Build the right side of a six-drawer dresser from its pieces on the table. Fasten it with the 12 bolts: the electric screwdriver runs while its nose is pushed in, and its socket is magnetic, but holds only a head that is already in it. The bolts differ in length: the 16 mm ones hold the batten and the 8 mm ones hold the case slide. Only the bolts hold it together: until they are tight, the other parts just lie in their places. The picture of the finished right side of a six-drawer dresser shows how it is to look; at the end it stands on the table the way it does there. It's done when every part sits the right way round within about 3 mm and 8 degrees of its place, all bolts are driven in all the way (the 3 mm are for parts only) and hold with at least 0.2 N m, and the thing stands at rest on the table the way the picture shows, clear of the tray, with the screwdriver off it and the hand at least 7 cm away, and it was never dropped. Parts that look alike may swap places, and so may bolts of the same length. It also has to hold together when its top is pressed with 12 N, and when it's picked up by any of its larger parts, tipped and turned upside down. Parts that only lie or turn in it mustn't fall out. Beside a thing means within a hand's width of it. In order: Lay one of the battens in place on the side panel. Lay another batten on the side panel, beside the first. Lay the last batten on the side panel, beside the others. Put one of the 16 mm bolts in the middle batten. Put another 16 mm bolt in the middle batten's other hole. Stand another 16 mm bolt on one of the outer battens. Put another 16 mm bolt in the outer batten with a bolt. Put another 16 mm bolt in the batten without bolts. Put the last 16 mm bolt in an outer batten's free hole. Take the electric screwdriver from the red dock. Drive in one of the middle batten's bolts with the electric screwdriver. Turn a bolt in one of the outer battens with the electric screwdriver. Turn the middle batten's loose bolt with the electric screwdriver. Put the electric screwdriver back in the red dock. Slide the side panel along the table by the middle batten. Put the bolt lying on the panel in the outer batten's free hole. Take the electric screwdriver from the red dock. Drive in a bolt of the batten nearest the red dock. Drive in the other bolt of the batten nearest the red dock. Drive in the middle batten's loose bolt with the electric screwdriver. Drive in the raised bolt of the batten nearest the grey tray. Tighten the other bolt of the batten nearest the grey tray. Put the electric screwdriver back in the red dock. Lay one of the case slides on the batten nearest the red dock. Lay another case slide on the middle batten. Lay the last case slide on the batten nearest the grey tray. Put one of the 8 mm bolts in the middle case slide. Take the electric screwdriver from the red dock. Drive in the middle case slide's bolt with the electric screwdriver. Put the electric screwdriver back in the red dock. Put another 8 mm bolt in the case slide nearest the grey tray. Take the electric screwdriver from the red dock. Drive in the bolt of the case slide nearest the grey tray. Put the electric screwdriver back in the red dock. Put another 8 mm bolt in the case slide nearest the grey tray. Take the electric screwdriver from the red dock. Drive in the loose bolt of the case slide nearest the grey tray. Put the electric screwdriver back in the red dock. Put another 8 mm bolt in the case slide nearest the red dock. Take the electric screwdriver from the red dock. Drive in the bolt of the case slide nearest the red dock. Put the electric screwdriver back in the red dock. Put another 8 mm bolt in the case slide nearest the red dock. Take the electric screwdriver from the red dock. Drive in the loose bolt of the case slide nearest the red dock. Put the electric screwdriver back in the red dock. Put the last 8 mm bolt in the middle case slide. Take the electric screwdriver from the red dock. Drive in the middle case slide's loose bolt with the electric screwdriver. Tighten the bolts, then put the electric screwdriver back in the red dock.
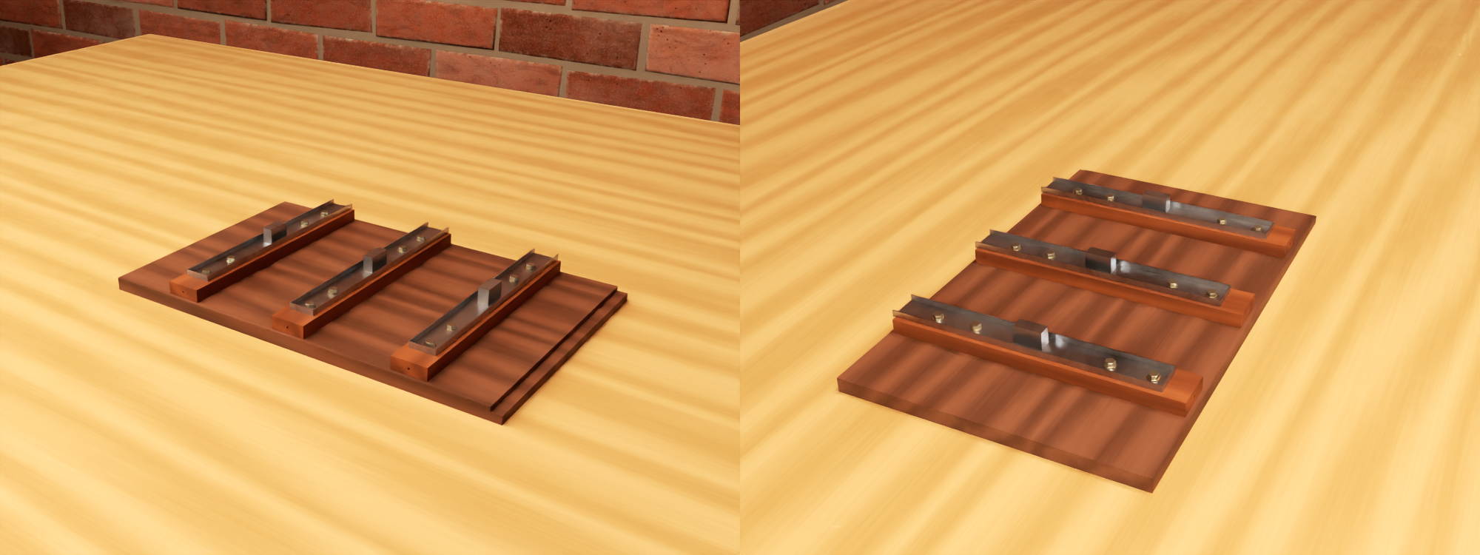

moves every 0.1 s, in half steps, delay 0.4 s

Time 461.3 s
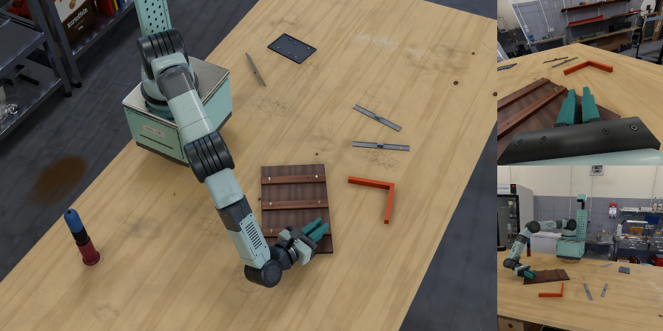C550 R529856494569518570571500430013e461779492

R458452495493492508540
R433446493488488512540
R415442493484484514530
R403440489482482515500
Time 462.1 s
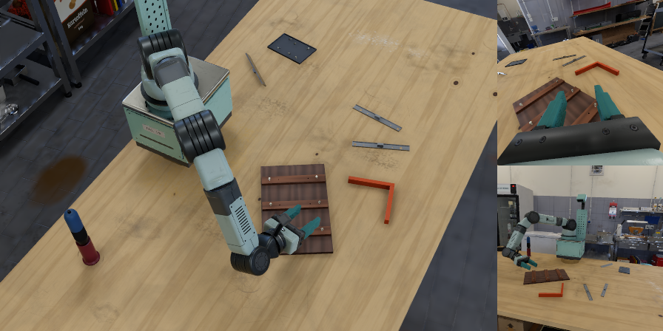C550 R517841493562529573576500435061e457757491

R391456488478480514500
R389456487475480513500
R391456488475478513500
R392460490475480513500
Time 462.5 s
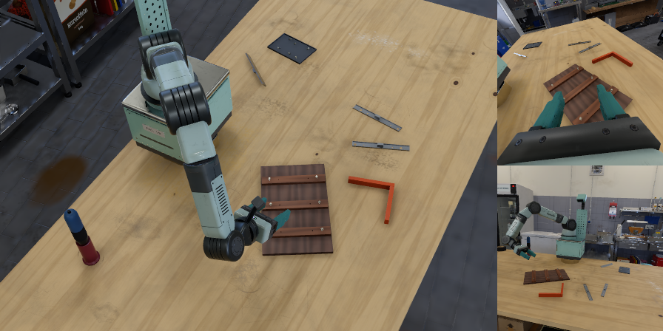C550 R495830491549546574583500445062e451738495

R389462489475480512500
R387462488474480510500
R386464486474478510500
R387468488474478510500
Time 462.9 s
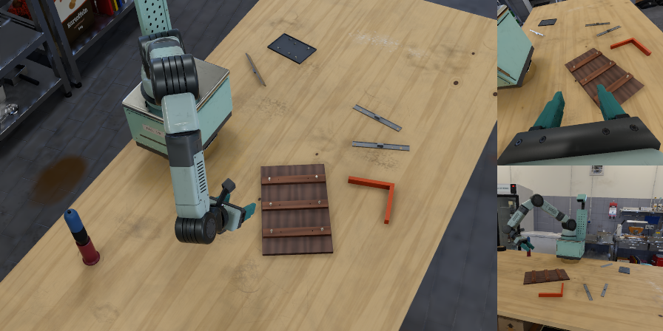C550 R473821489534562570590500457062e447723502

R385470489471480509500
R385474489470480507500
R382476488472480506500
R387478488472480506500
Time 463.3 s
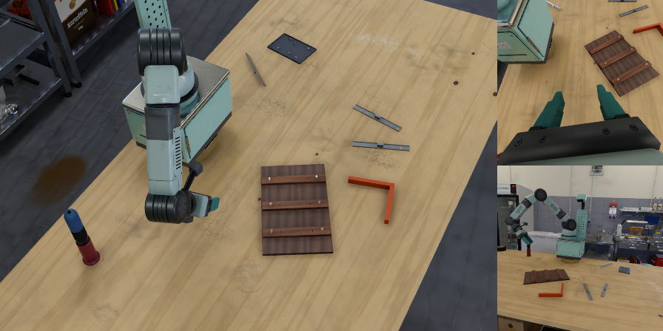C550 R450813487520577561595500469062e441711509

R387480488471480504500
R385482489470478503500
R382484488470478503500
R384486487471480500500
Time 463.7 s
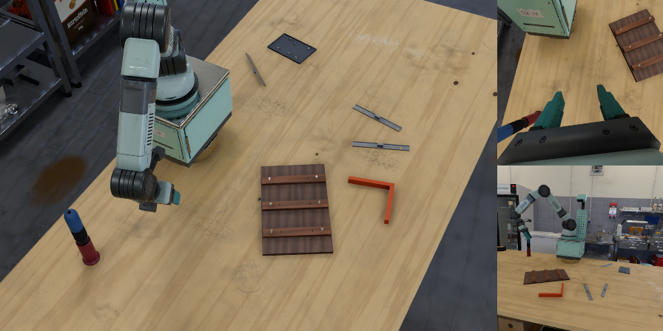C550 R426807485508588546599500483062e434701518

R386490486471482500500
R396496488473482499500
R401500490473482499500
R417506492479486498500
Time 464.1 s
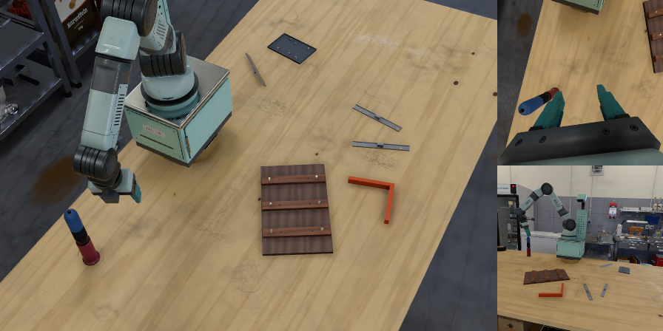C550 R403803483501596528600500498062e425695525

R433510493484490499500
R458516495488492499500
R477518497
R491514500
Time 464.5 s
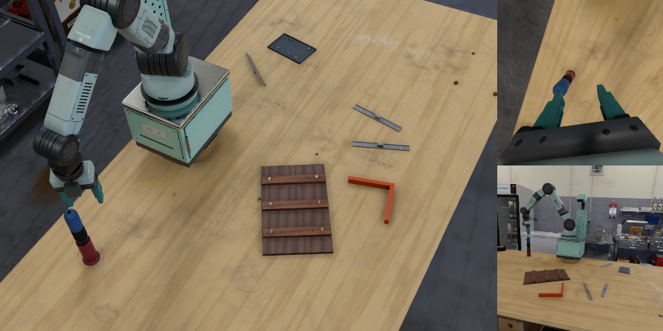C550 R381802480499600509599500511062e415693530

R497506499498500501500
hold
hold
hold
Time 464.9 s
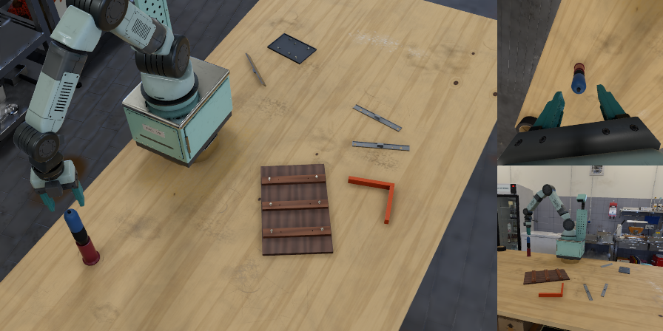C550 R371805480500600500599500517062e409694530

hold
hold
hold
hold
hold
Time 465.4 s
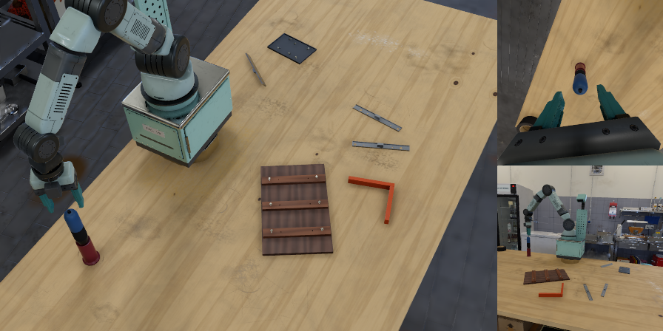C550 R370806480500600499599500517062e408695529

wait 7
R500512500
R499534498
R499554498502500499486
R499566498
R499568498
R500564500
R500552500
R500538500
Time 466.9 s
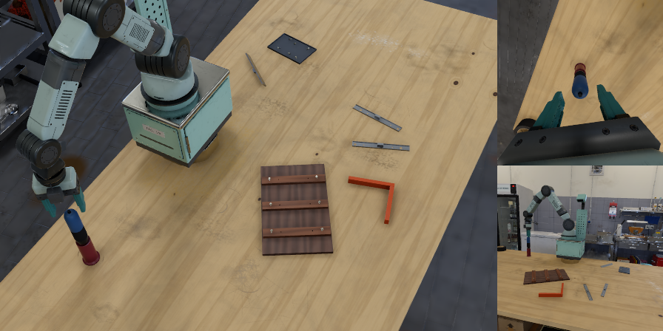C550 R370812479500600500599500517062e407697526

R500522500
R499510498
hold
R500500500
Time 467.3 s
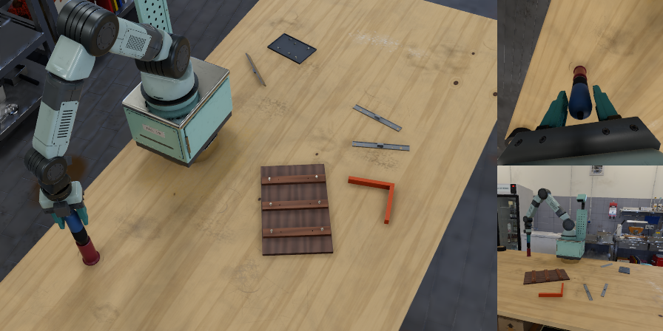C550 R370825479500600500599500517048e403703520

R500498500500500500460
R500500500500500500460
R500500500500500500460
R500500500500500500464
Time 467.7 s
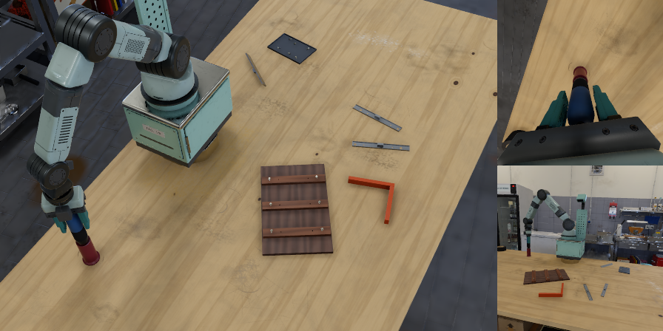C550 R370828479500600500599500517048e402705518

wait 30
R500498500
R500484500
R500466500
R500446500
R500430500
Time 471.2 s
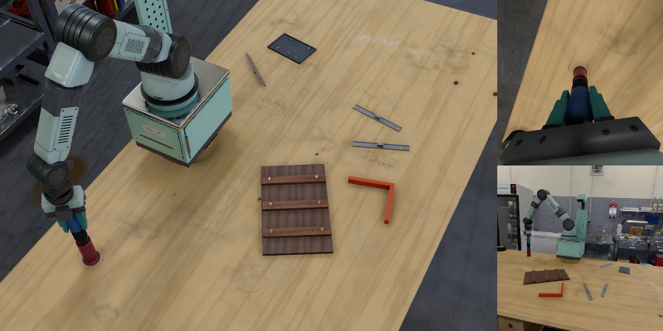C550 R370828479500600500599500517036e402705518

R500414500
R502408499
R506406499
R522416501500498500500
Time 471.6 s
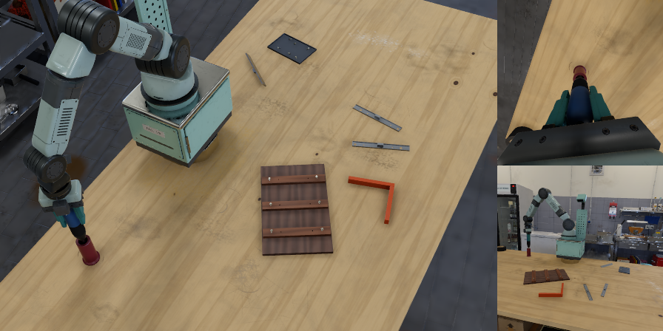C550 R370820479500600500599500517036e404702521

R556442503500494500500
R587470508500490500500
R607490513500486500500
R608498515500486500500
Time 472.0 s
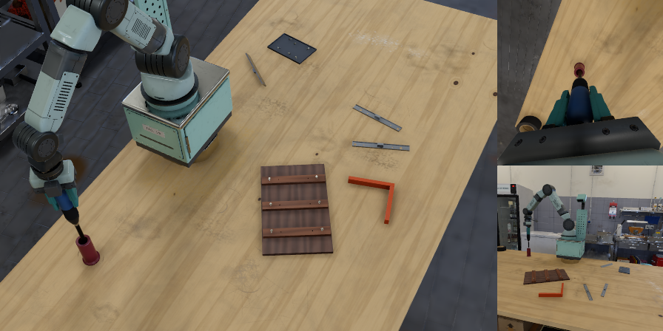C550 R371802479500600500599500517036e409694530

R609504518500488500500
R614504518500488500500
R607506522500488500500
R609508523499486498500
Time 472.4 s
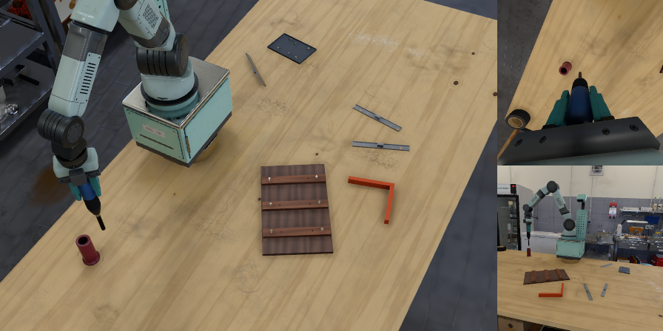C550 R389796481500600500597500524036e417688538

R606508524500486500500
R608510525502488499500
R607512528502488499500
R606514531499488498500
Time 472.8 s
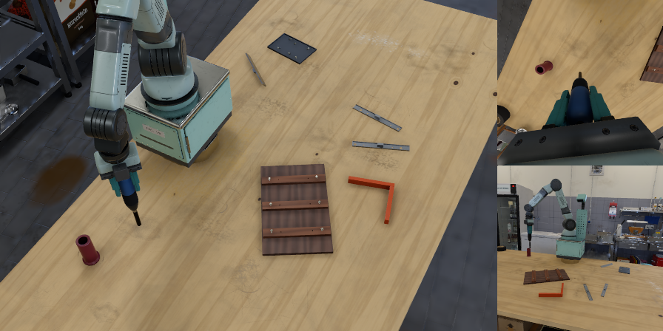C550 R412798485499600499594501533036e425685544

R607516532500488500500
R604516534500488500500
R602518535500486500500
R603520537499486498500
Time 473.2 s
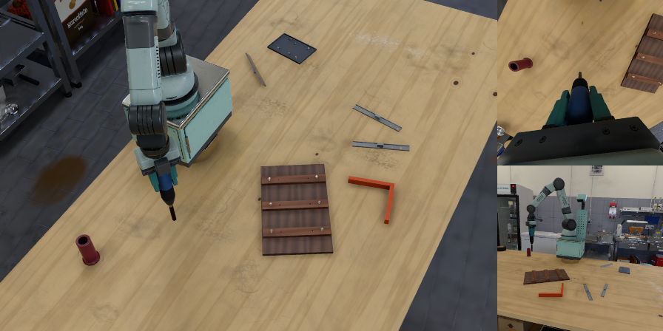C550 R434800490500600500591500541036e431684547

R599522538502488499500
R598522541502488499500
R601524544500486500500
R599524543499488498500
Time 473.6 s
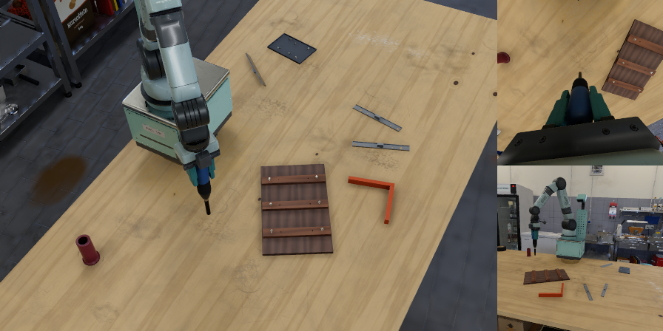C550 R456804497499600499587501550036e438684548

R590526543500488500500
R579526539500490500500
R565524532500492500500
R551520525499494498500
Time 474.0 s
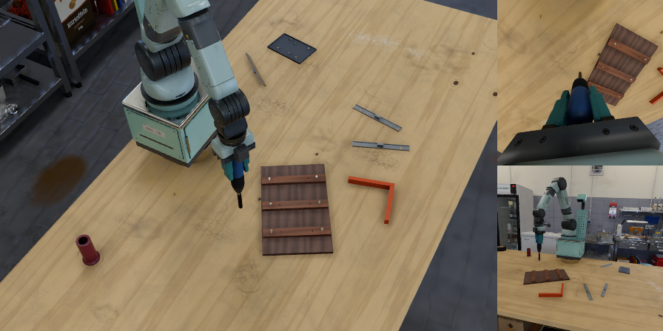C550 R477810505499600500582501557036e447687547

R532520516
R517518508500498500500
R505510502
hold
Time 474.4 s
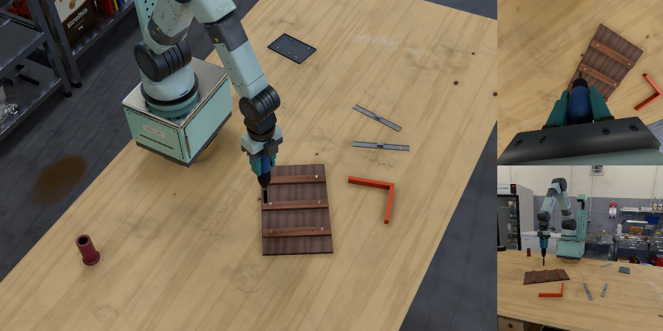C550 R492815512499600499578501563036e457690546

hold
hold
hold
hold
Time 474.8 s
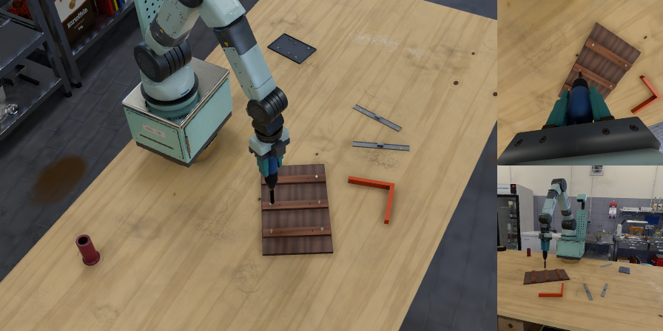C550 R496819514500600499577501564036e461692544

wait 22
R497502503
R495506509
R493508510
R493508508
R495506504
hold
hold
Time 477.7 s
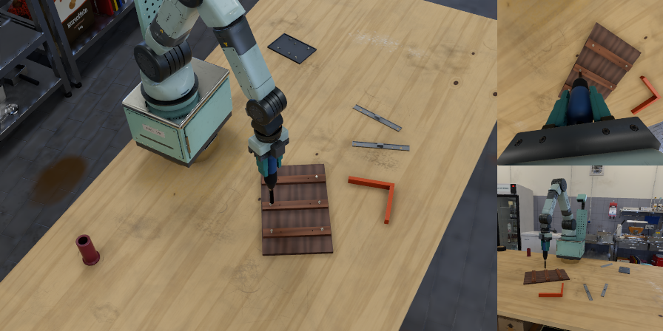C550 R495819515500600499577501564036e461692545

hold
hold
hold
R500500500
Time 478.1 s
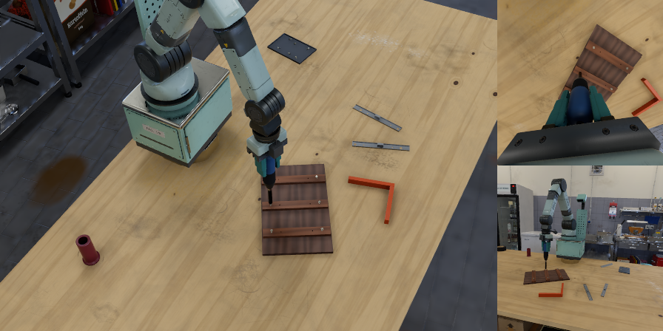C550 R494821516500600499577501564036e462693544

R500504500
R500506500
R500508500
R500508500
R500508500
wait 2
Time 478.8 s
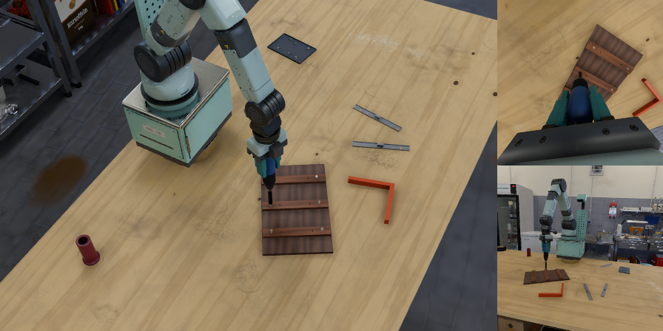C550 R494822516500600499577501564036e462693544

hold
hold
R500504500
R500506500
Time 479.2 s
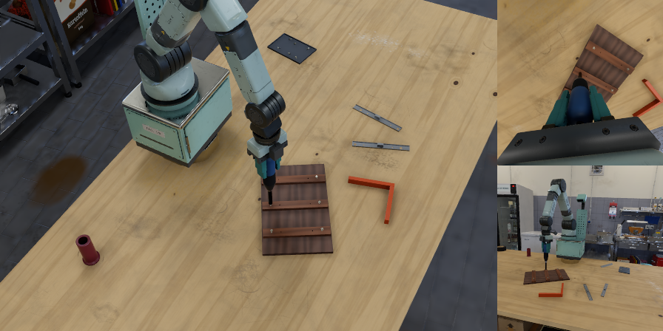C550 R494823516500600499577501564036e463694543

hold
hold
hold
R500506500
hold
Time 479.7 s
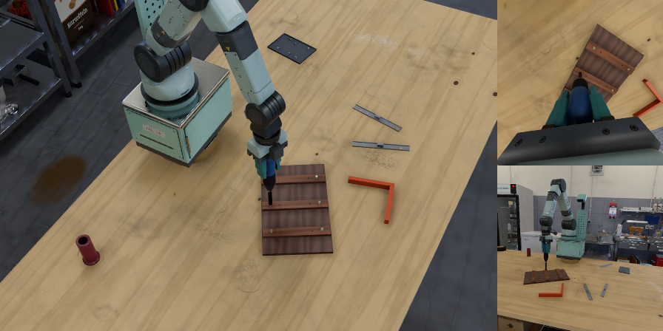C550 R494823516499600500577501564036e463694543

hold
hold
hold
hold
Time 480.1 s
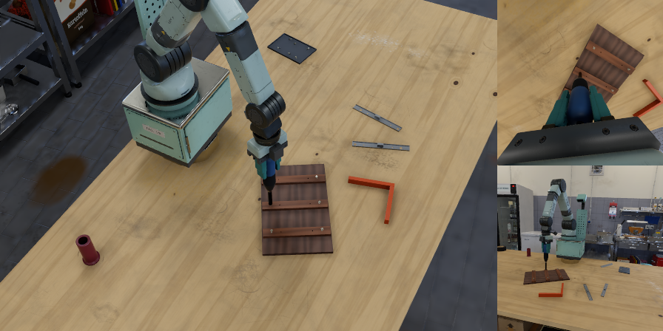C550 R494823516499600500577501564036e463694543

hold
hold
R500506500
hold
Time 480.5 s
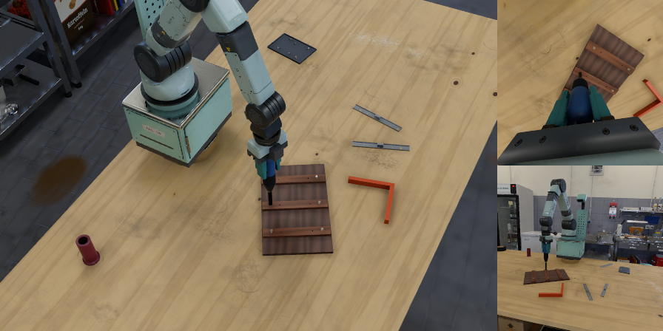C550 R494823516499600500577501564036e464694543

hold
hold
hold
R500506500
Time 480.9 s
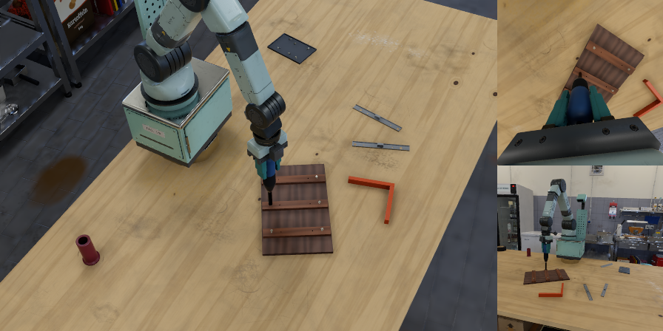C550 R494824516499600500577501564036e464694543

hold
hold
hold
R500506500
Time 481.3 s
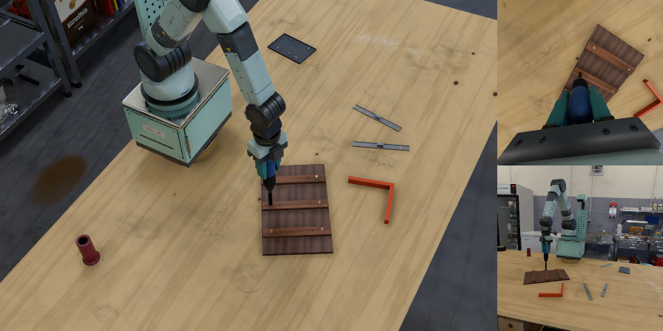C550 R494824516499600500577501564036e464694543

hold
hold
hold
hold
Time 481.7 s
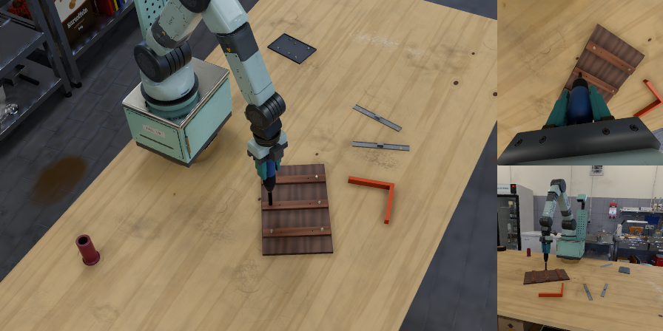C550 R494824516499600500577501564036e464694543

R500506500
hold
hold
hold
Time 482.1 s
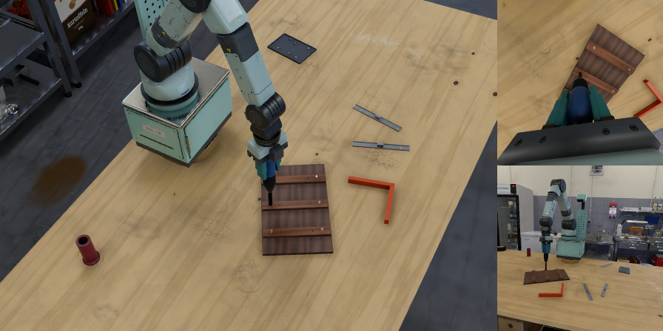C550 R494824516499600500577501564036e464695542

R500506500
hold
hold
hold
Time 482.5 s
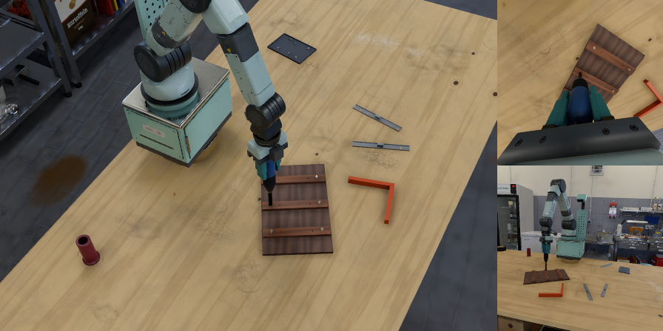C550 R494824516499600500577501564036e464695542

hold
R500506500
hold
hold
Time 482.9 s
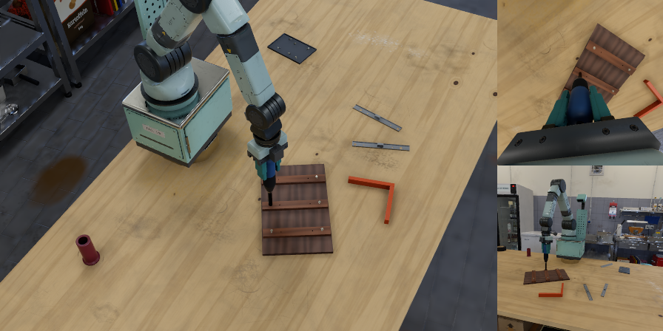C550 R494824516499600500577501564036e464695542

hold
hold
R500506500
hold
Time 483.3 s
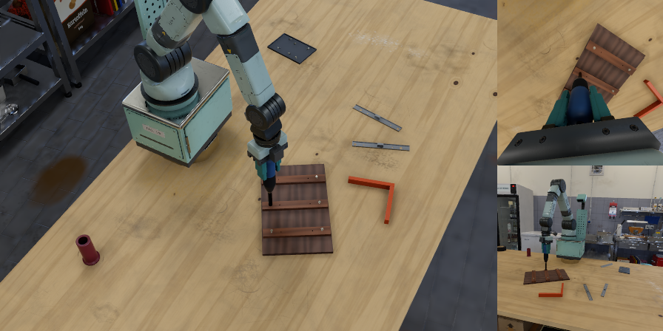C550 R494825516499600500577501564036e464695542

hold
hold
hold
hold
